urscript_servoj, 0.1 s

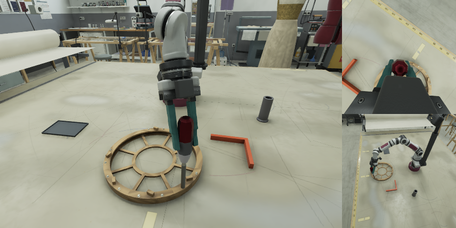R joints -7 44 72 -2 52 -44, 572 105 171, 34 19 -92, 51 -86 1, 32. Camera 882 136 418, -85 -17 -49, -19 98 -1
servoj([-0.1219, 0.7594, 1.2496, -0.0330, 0.9060, -0.7729])
rq_move(154)

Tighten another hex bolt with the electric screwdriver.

servoj([-0.1843, 0.7155, 1.3354, -0.1399, 0.8021, -0.6218])
rq_move(253)
